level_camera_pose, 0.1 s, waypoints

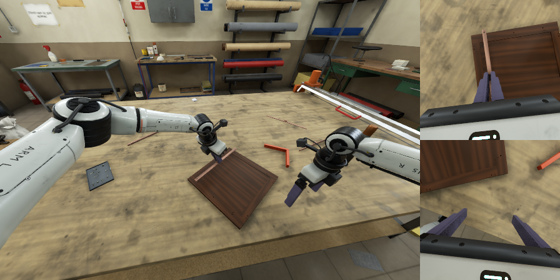R 342 483 280, 0 100 0, 91 0 42, 128. L 41 500 475, 26 93 25, 71 -1 -71, 7. Base. Camera 1317, 0 62 78, 100 0 0
R586621320500600500591500542128 L510625369526593525571499429007 B500500500

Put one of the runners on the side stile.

L510627368526593525571500429000
